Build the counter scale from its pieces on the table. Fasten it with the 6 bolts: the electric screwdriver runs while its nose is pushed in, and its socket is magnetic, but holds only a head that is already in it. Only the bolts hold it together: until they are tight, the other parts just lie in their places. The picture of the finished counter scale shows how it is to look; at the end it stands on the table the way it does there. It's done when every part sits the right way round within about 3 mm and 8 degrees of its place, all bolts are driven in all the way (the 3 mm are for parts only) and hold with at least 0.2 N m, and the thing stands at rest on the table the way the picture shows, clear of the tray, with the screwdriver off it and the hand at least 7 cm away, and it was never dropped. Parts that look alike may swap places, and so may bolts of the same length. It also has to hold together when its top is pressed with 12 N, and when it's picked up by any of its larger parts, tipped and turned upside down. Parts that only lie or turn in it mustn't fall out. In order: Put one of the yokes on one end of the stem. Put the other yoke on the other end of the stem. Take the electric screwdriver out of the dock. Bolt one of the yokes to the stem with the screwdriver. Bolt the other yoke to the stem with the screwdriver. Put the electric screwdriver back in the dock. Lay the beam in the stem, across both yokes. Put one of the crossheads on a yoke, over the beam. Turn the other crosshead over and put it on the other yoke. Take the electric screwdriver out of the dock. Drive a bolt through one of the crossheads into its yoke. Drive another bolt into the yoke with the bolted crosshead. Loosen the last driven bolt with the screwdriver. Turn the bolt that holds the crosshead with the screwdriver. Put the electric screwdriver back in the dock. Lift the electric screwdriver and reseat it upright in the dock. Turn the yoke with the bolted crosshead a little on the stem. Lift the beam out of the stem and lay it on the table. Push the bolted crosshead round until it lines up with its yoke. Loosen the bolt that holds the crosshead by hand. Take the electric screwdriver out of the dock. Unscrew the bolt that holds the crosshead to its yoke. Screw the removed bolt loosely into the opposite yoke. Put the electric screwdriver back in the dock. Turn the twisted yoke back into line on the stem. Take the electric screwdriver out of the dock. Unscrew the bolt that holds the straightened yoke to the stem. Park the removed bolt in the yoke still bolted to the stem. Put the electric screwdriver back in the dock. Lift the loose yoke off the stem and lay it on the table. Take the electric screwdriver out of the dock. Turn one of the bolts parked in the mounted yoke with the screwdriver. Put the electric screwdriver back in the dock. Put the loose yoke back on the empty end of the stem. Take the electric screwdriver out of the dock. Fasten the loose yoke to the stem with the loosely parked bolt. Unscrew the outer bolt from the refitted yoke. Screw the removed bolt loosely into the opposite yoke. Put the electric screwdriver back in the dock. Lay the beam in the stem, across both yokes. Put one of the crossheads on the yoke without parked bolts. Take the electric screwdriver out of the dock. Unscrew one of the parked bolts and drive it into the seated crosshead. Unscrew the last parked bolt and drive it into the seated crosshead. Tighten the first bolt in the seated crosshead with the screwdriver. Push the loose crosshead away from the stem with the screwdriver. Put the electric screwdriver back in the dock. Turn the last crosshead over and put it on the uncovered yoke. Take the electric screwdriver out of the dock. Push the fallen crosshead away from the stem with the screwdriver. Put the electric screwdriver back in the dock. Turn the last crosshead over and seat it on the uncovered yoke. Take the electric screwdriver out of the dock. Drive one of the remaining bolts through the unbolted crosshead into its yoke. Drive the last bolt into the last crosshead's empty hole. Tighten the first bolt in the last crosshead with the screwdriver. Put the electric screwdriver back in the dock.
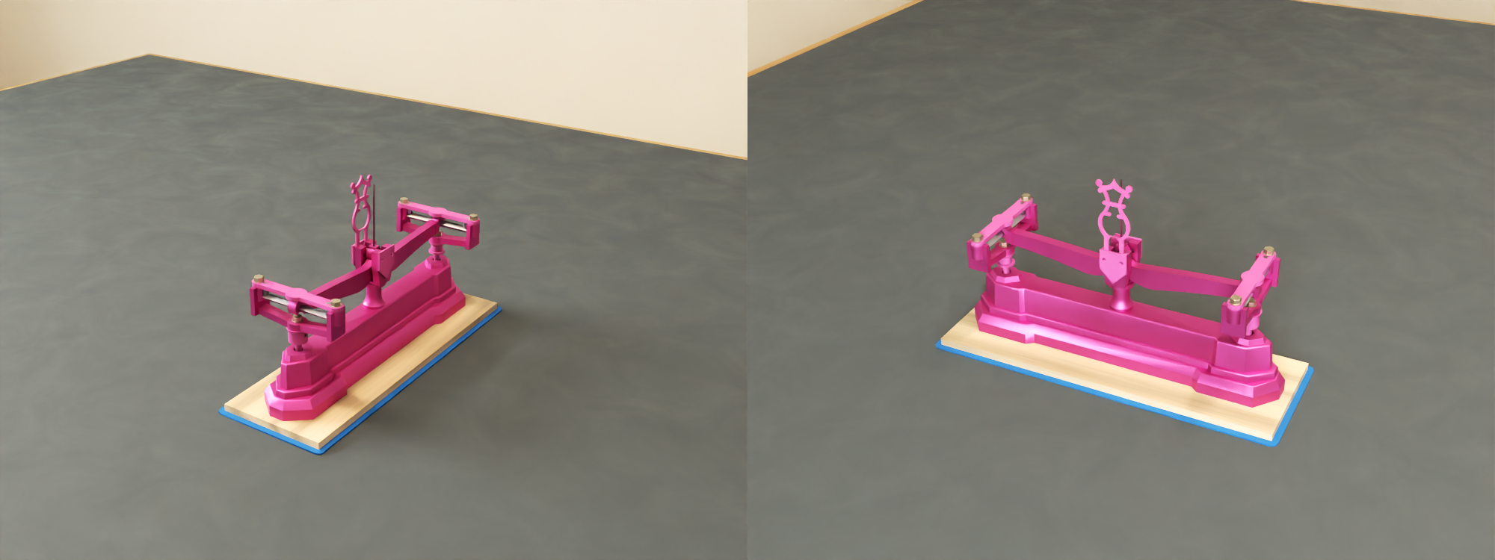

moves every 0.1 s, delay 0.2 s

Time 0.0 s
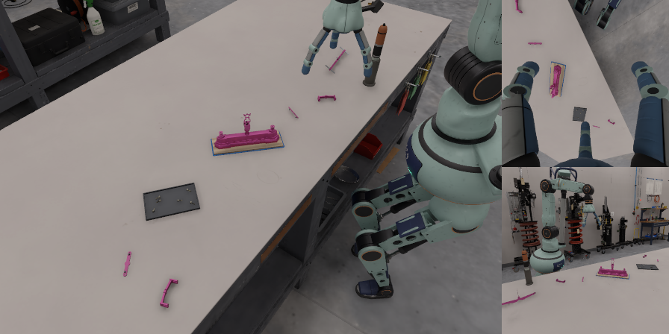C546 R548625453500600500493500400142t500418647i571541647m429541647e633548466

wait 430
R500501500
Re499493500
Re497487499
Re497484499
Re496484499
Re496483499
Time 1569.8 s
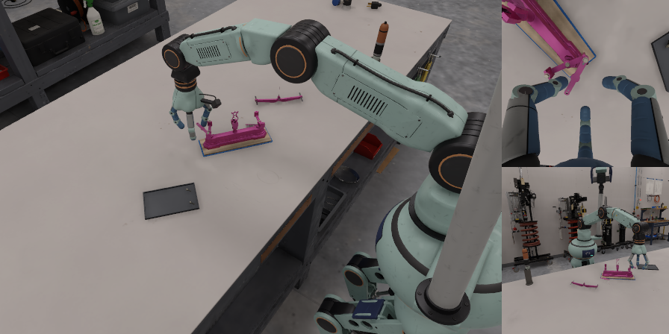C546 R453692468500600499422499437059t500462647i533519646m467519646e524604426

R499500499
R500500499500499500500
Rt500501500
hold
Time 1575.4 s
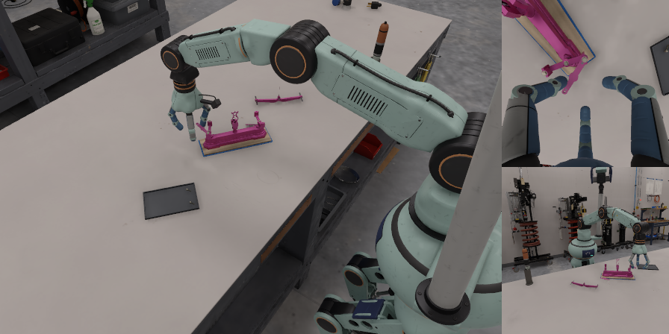C546 R452692468500600500426500433060t500461647i533519646m467519646e524604425

hold
hold
Rt500504499
hold
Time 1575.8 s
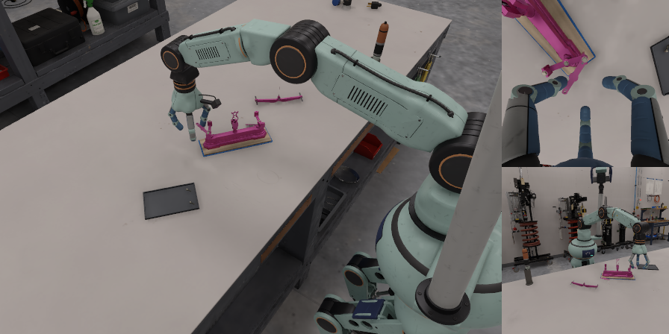C546 R452692468500600500426500433060t500461647i533519646m467519646e524604425

Rt500505499
hold
hold
hold
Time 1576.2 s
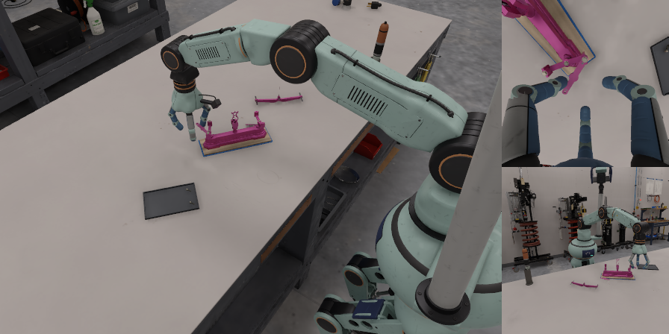C546 R452692468500600500426500433060t500461646i533519646m467519646e524604425

hold
hold
hold
hold
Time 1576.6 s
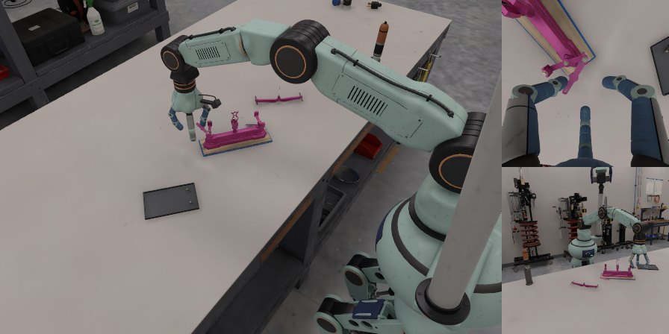C546 R452692468500600500426500433060t500461646i533519646m467519646e524604425

hold
hold
Rt500505499
hold
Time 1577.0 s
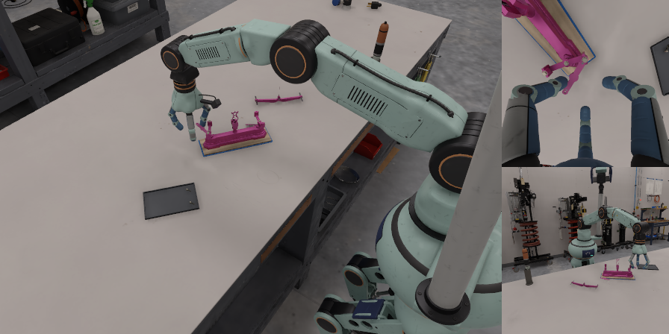C546 R452692468500600500426500433060t500462646i533519646m467519646e524604425

hold
Rt500506500
hold
hold
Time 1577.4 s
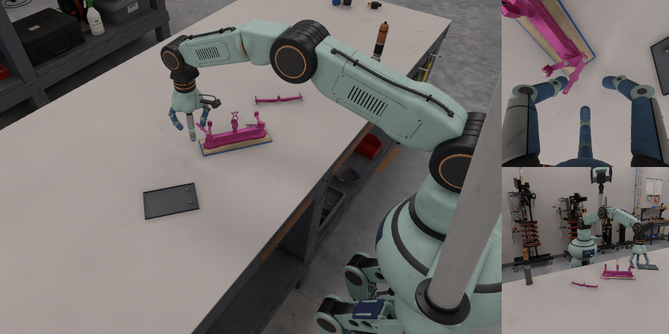C546 R452692468500600500426500433059t500462647i533519646m467519646e524604425

Rt500505499
hold
hold
hold
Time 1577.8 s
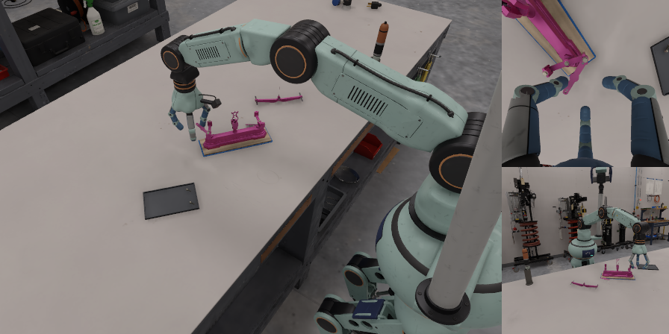C546 R452692468500600500426500433059t500462647i533519646m467519646e524604425

hold
Rt500505498
Rt500504498
hold
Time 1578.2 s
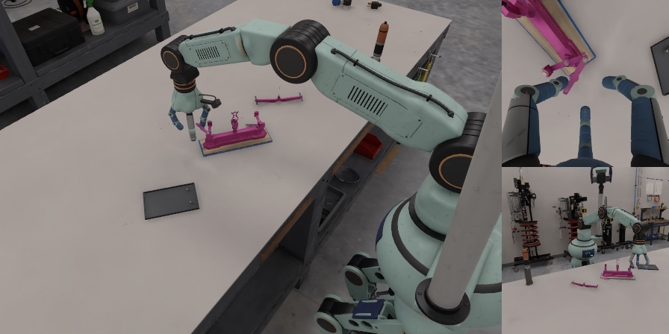C546 R452692468500600500426500433059t500462647i533519646m467519646e524604425

hold
hold
hold
hold
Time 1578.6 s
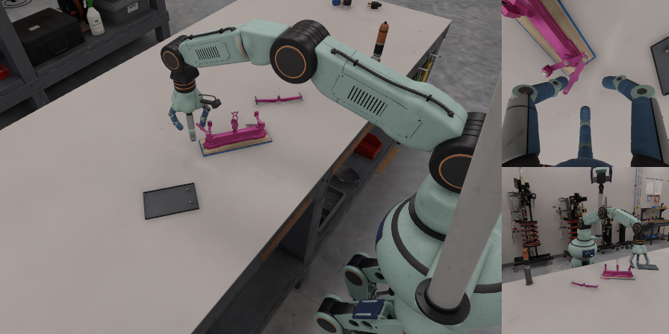C546 R452692468500600500426500433059t500462646i533519646m467519646e524604425

hold
hold
R499499498500499500500
R499499498500498500500
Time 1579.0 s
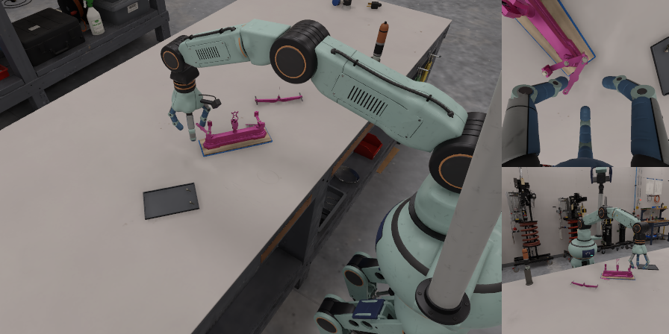C546 R452692468500600500426500433059t500462646i533519646m467519646e524604425

R498500498500498500500
R498500498
hold
Rt500506499
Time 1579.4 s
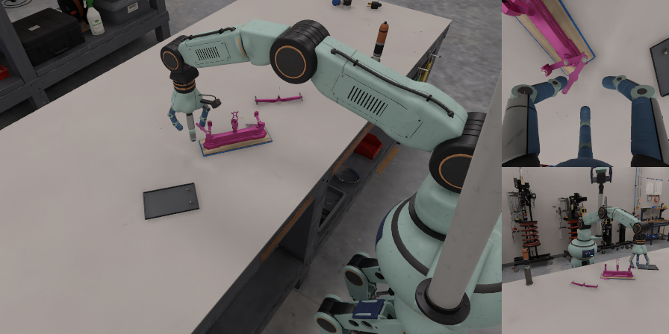C546 R452692467500600500427500431060t500461646i533519646m467519646e524604425

hold
Rt500507499
hold
hold
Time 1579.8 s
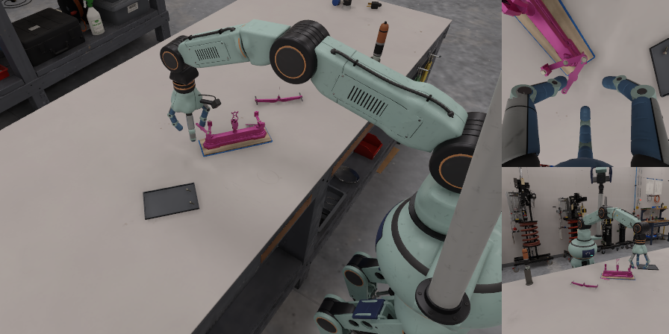C546 R452692467500600500427500431060t500461646i533519646m467519646e524604425

Rt500508499
hold
hold
Rt500508499
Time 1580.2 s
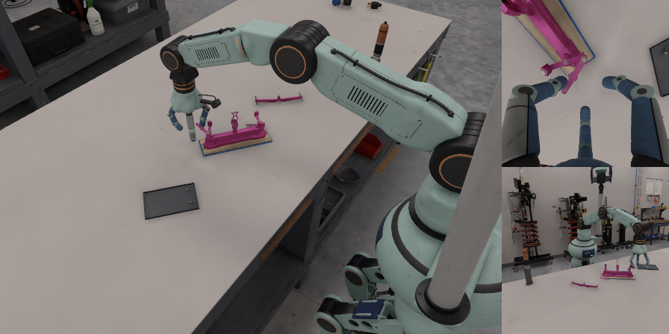C546 R452692467500600500427500431060t500461647i533519646m467519646e524604425

hold
Rt500508499
hold
Rt500508498
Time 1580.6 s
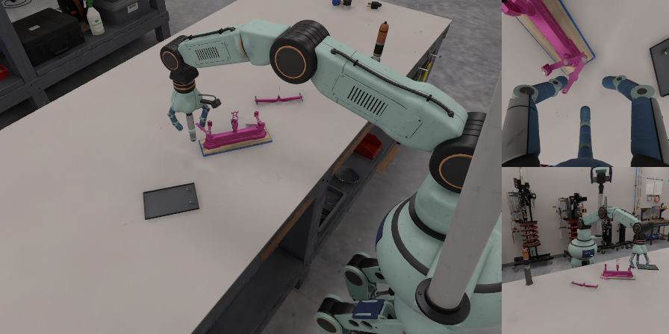C546 R452692467500600500427500431060t500461647i533519646m467519646e524604425

hold
hold
Rt500508498
hold
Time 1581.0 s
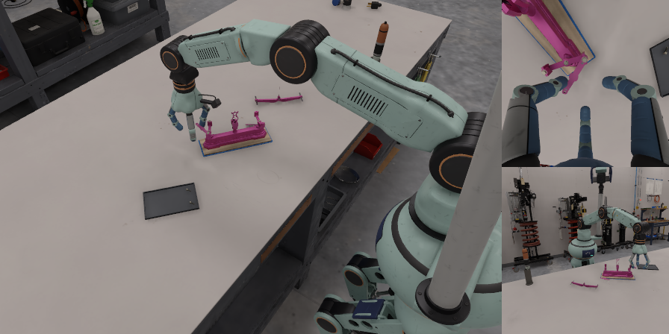C546 R452692467500600500427500431060t500462647i533519646m467519646e524604425

hold
hold
Rt500509498
hold
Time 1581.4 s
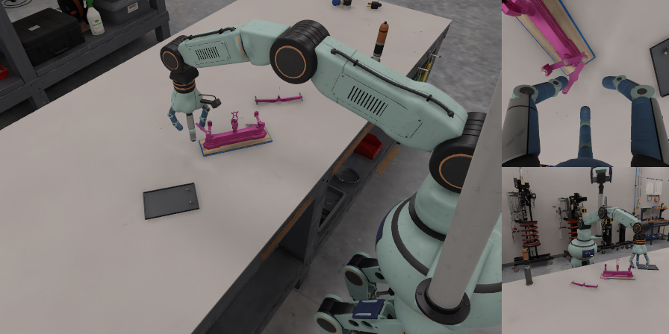C546 R452692467500600500427500431060t500462647i533519646m467519646e524604425

hold
hold
hold
Rt500509497
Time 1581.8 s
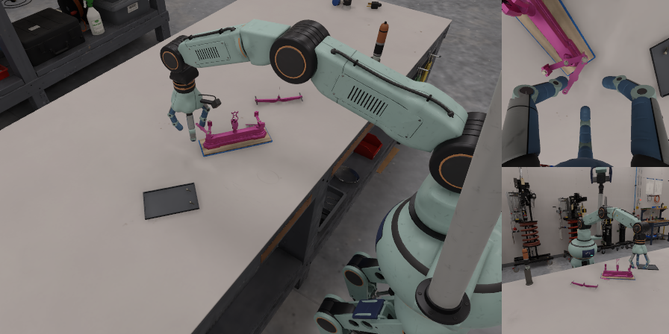C546 R452692467500600500427500431059t500462647i533519646m467519646e524604425

hold
hold
hold
Rt500508498
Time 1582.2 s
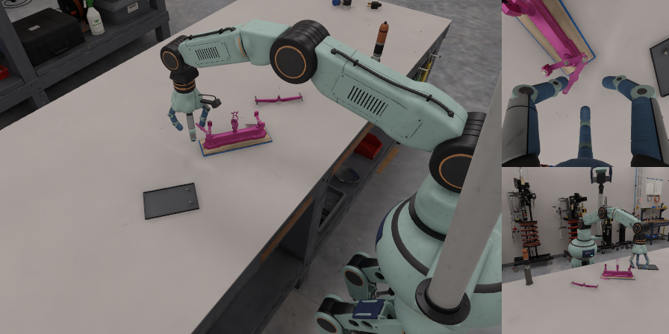C546 R452692467500600500427500431059t500462646i533519646m467519646e524604425

hold
hold
hold
hold
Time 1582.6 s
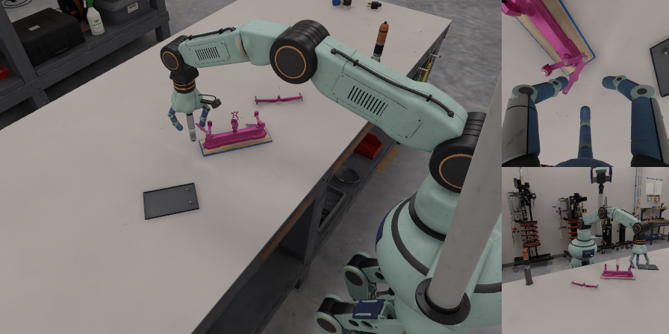C546 R452692467500600500427500431059t500462646i533519646m467519646e524604425

hold
hold
hold
hold
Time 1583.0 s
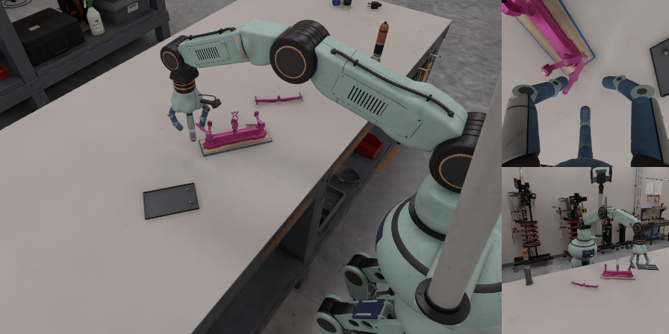C546 R452692467500600500427500431059t500462646i533519646m467519646e524604425

hold
hold
R499499498500499500500t500508499
R498500498500498500500
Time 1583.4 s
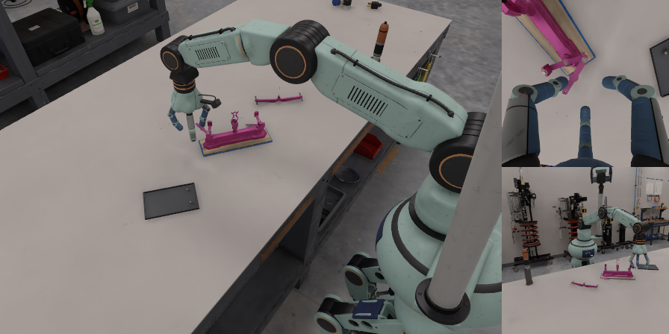C546 R452692467500600500427500431059t500462646i533519646m467519646e524604425

R498500497
R498500497500499500500
Rt500509498
hold
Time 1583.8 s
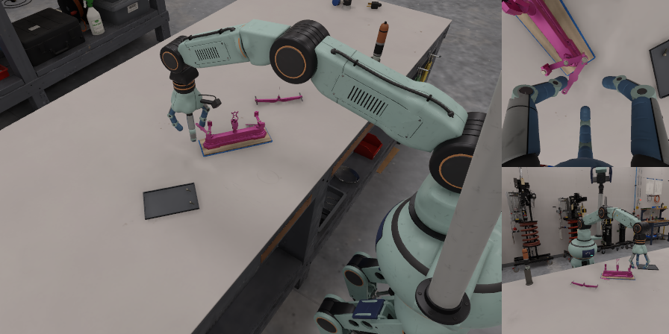C546 R452692467500600500429500430060t500461647i533519646m467519646e524604425

hold
hold
Rt500510498
hold
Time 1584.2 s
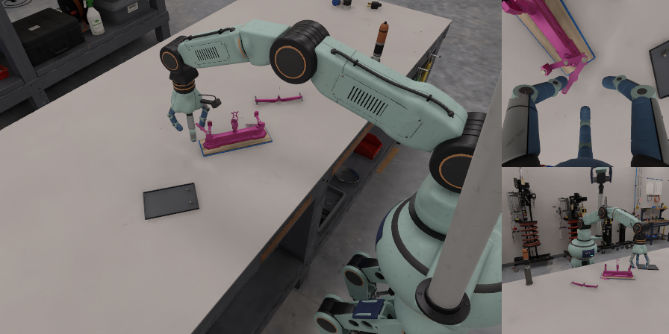C546 R452692467501600500429500430060t500461647i533519646m467519646e524604425

hold
hold
Rt500510497
hold
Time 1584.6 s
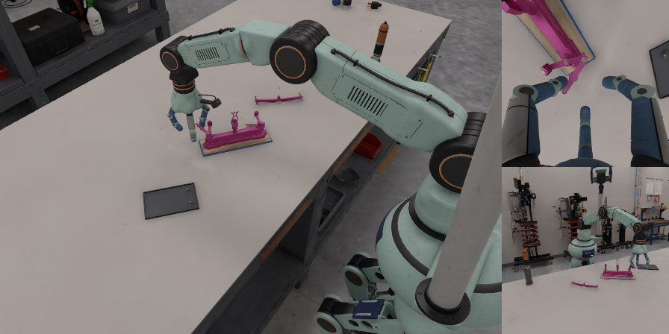C546 R452692467501600500429500430060t500461647i533519646m467519646e524604425

hold
hold
hold
Rt500510498
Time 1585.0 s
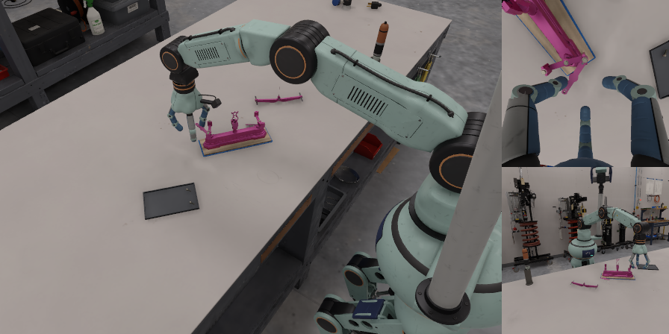C546 R452692467501600500429500430060t500462646i533519646m467519646e524604425

hold
hold
hold
hold
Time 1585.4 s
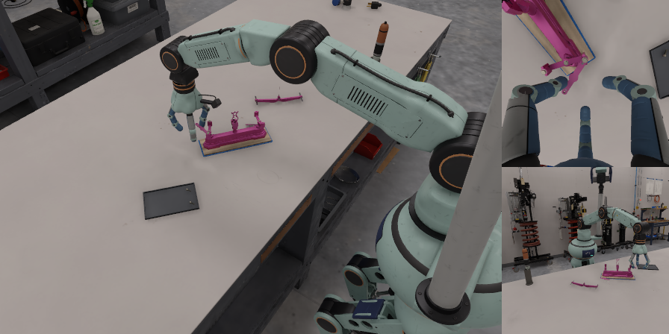C546 R452692467501600500429500430060t500462647i533519646m467519646e524604425

hold
hold
hold
hold
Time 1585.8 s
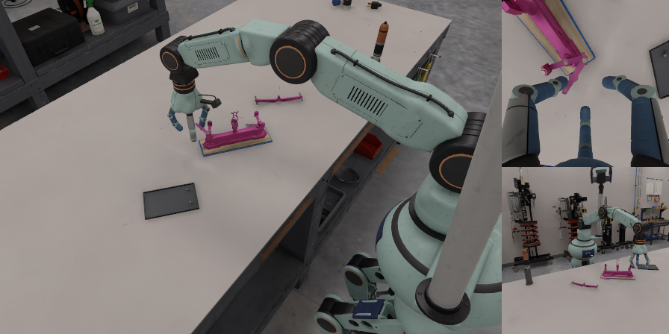C546 R452692467501600500429500430060t500462647i533519646m467519646e524604425

hold
hold
hold
hold
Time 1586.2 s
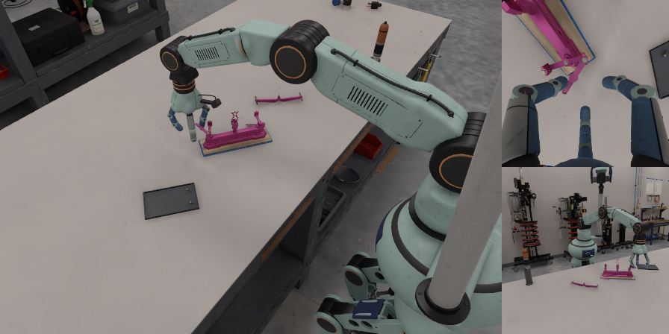C546 R452692467501600500429500430060t500462647i533519646m467519646e524604425

hold
hold
hold
hold
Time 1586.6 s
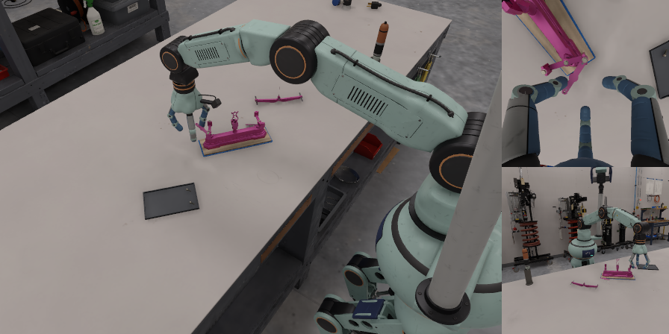C546 R452692467501600500429500430060t500462647i533519646m467519646e524604425

hold
hold
hold
hold
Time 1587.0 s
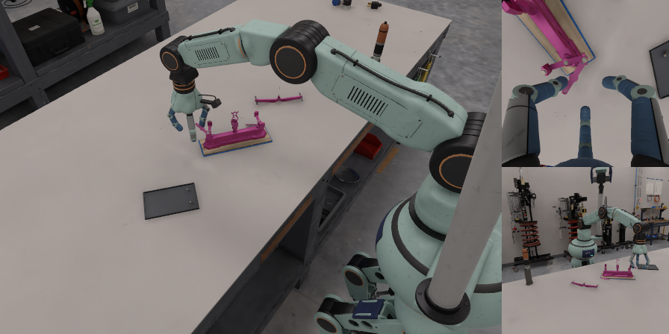C546 R452692467501600500429500430060t500462647i533519646m467519646e524604425

hold
hold
hold
hold
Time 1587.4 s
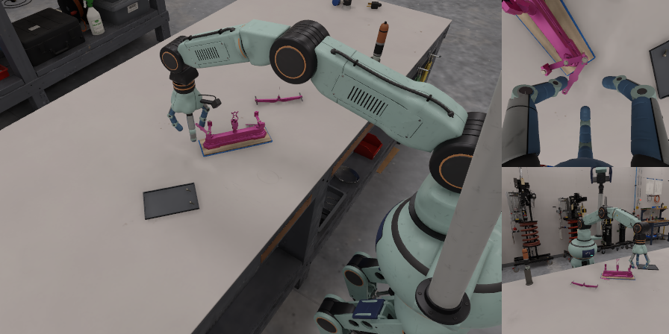C546 R452692467501600500429500430059t500462647i533519646m467519646e524604425

hold
hold
Rt500510498
hold
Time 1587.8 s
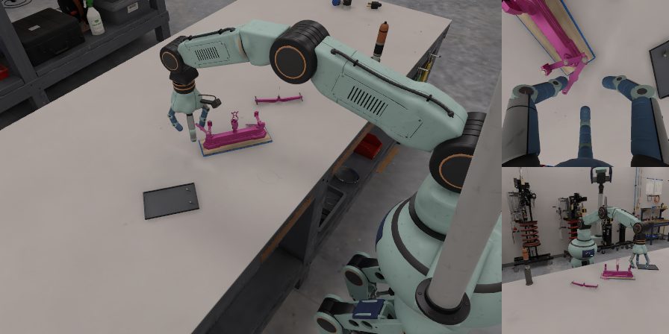C546 R452692467501600500429500430059t500462647i533519646m467519646e524604425

Rt500510499
hold
hold
Rt500510498
